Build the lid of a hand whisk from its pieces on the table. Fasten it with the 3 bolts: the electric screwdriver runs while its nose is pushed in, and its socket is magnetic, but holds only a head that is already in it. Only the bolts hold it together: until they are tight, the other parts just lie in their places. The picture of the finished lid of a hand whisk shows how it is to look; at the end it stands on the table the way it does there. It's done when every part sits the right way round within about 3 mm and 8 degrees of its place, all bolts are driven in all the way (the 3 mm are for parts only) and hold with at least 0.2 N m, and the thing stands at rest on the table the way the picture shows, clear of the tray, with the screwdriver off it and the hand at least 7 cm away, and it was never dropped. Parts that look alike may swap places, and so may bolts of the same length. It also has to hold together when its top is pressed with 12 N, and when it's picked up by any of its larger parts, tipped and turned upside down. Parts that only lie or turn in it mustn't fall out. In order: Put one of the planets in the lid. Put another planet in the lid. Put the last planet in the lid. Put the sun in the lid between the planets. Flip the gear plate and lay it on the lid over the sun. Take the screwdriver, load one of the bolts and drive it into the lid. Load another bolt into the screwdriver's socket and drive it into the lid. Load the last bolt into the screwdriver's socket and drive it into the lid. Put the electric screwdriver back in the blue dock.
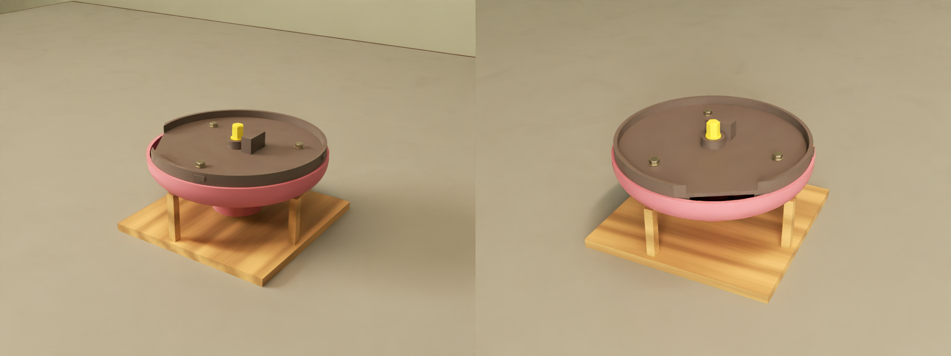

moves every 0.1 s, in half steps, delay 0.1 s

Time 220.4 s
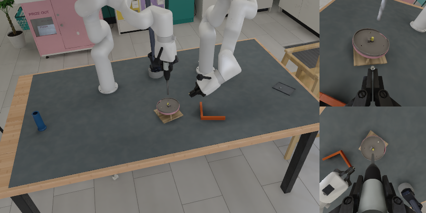C541 R492693544500600499410501543034e402628602 L521742552414548483472484595002e590638631

L445492478474508505500
L452496485482504503500
L455498488488502502500
L455502488
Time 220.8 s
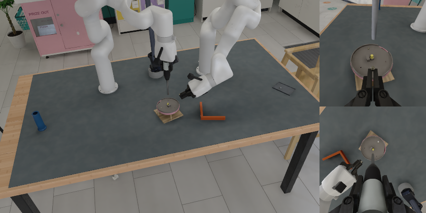C541 R492693544500600499410501543034e402628602 L509741548411542481478499598002e596644624

L453504489
L453502489e493512465
L457502490
L464500493
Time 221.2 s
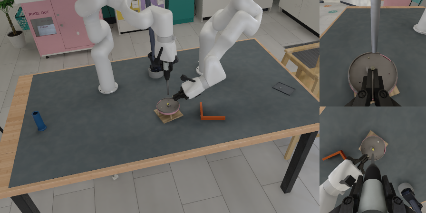C541 R492693544500600499410501543034e402628602 L500742545411541480478500598002e596647617

L477502496
L487500498
hold
hold
